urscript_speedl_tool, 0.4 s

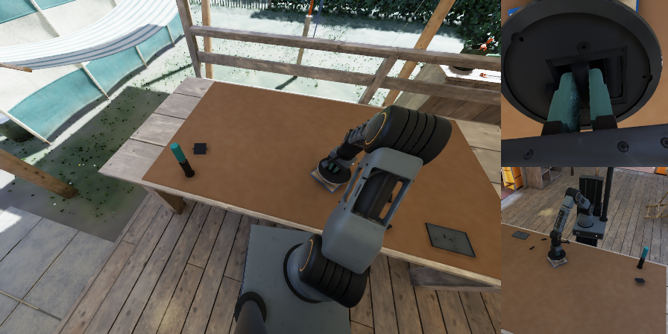R 396 660 442, 0 100 1, -61 -1 79, 13. Base. Head 8 56. Camera 736, 0 83 56, 100 0 0

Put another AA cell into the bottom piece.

speedl(in_tool([0.000, 0.000, 0.000, 0.01, -0.01, 0.00]), a=5)
rq_move(178)
set_base([0.000, 0.000, 0.000])
set_head([0.00, 0.00])
